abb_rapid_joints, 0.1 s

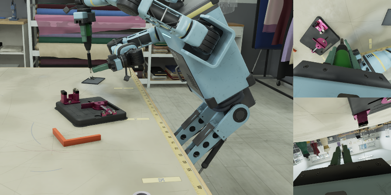R joints 98 20 -95 126 -9 -100 -89, 508 -9 146, 95 12 -27, -12 99 2, 11. L joints 148 1 -104 60 -57 97 25, 543 -10 290, -9 4 -100, -54 -84 2, 36. Torso joints 354. Base. Camera 567 1636 488, -18 -94 -28, -98 18 4
T_ROB_R: MoveAbsJ [98.4,19.9,-94.6,126.4,-9.0,-99.5,-89.1], vmax, fine, tool0;
T_ROB_R: g_MoveTo 10.6;
T_ROB_L: MoveAbsJ [147.8,0.5,-104.0,60.4,-56.9,97.2,24.9], vmax, fine, tool0;
T_ROB_L: g_MoveTo 35.7;
Set_torso [353.9];
Set_base [0.0,0.0,0.0];

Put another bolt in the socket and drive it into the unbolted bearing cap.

T_ROB_R: MoveAbsJ [97.7,22.7,-92.9,131.1,-6.2,-101.3,-89.1], vmax, fine, tool0;
T_ROB_L: MoveAbsJ [147.8,1.2,-104.1,60.0,-57.3,97.5,24.0], vmax, fine, tool0;
T_ROB_L: g_MoveTo 0.0;
Set_base [0.0,0.2,0.0];
